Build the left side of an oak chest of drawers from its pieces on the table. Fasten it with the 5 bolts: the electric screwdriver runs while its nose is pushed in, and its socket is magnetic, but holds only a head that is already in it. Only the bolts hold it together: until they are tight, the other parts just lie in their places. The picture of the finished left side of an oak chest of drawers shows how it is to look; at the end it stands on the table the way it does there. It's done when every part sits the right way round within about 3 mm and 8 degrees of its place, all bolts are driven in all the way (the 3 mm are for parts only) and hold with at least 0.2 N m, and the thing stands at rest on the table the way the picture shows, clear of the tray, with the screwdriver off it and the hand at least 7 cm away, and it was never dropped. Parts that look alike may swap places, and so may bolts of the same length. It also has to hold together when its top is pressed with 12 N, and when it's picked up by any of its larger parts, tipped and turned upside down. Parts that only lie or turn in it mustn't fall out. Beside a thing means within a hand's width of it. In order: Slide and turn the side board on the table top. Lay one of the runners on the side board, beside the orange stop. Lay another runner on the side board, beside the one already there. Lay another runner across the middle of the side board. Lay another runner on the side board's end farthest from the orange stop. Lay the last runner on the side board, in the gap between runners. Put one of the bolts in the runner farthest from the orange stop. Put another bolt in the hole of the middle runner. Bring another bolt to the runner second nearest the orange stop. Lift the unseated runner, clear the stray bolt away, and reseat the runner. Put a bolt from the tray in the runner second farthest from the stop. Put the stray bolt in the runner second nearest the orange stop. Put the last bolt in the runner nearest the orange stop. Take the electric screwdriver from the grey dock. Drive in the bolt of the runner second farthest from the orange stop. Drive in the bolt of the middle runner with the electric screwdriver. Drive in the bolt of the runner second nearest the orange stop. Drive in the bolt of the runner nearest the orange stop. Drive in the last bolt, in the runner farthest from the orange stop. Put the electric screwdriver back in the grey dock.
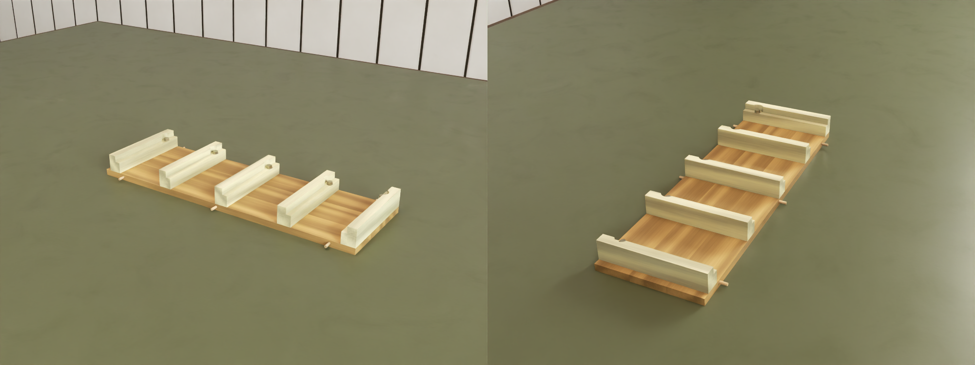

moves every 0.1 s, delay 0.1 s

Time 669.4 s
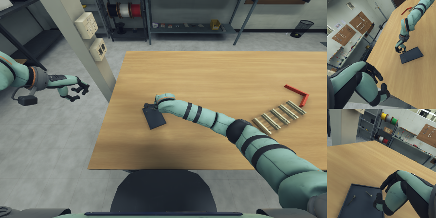C556 R487635345466594503508500600004t514527590i515551591m505536562e568596287 L422582320500600500441500419003t515472590i516449591m505463562e364540243 E500548

hold
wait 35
R500500499500501500500
R498502500500502500500
R496505500500504500500
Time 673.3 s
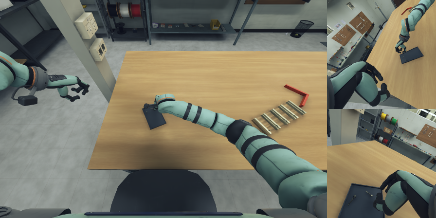C556 R487636345466594503509500600004t514527590i515551591m505536562e567596287 L422582320500600500441500419003t515472590i516449591m505463562e364540243 E500548

R493509500500505500500
R492511500500505500500
R494510500500505500500e488502499
R497508500
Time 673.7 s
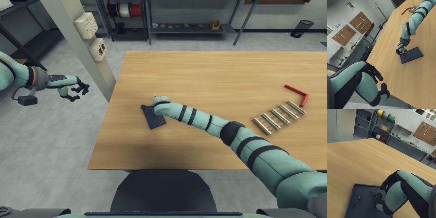C556 R484640346467594505516500599004t514527590i515551591m505536562e562598286 L422582320500600500441500419003t515472590i516449591m505463562e364540243 E500548

R499507500501501500500
R501505499
R501501499
hold
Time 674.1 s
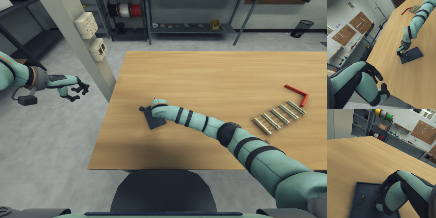C556 R483644346467594507519500598004t514527590i515551591m505536562e560599286 L423582320500600500441500419003t515472590i516449591m505463562e364540243 E500548

R501499499
hold
hold
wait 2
R500499500
